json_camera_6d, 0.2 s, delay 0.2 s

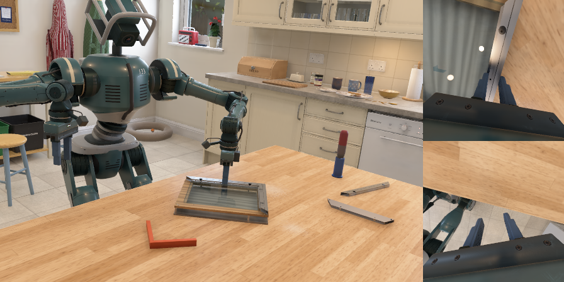R -457 53 1257, -7 96 28, -23 25 -94, 44. L 52 144 1540, -8 96 27, 9 -26 96, 23. Base. Camera 614, 7 -96 -28
{"right": {"position": [-0.457, 0.053, 1.257], "rotation": [0.971, 0.130, -0.201, -0.229, 0.254, -0.940], "gripper": 0.044}, "left": {"position": [0.052, 0.144, 1.540], "rotation": [-0.993, -0.102, 0.063, 0.088, -0.264, 0.960], "gripper": 0.023}, "base": [0.000, 0.000, 0.000]}

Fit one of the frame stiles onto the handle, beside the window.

{"right": {"position": [-0.457, 0.053, 1.257], "rotation": [0.971, 0.130, -0.201, -0.229, 0.254, -0.940], "gripper": 0.044}, "left": {"position": [0.051, 0.148, 1.541], "rotation": [-0.993, -0.104, 0.063, 0.089, -0.264, 0.960], "gripper": 0.000}, "base": [0.000, 0.000, 0.000]}
